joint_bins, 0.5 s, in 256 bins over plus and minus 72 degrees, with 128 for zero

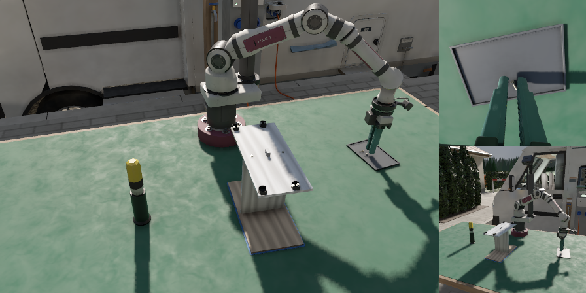R joints -59 57 72 -16 60 144, 255 432 32, 0 -1 -100, 98 -18 0, 11. Camera 1079 -308 745, -78 22 -58, 27 96 0

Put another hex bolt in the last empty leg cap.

128 129 129 128 125 129 36
